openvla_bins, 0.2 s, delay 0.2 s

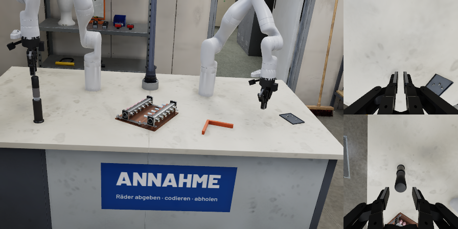R -609 -202 1632, -7 91 42, -21 -42 88, 50. L 470 -53 1890, -3 92 39, 65 -28 71, 12. Camera 1566, 7 -90 -42

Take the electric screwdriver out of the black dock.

128 128 128 128 128 128 149 161 130 135 125 148 137 35
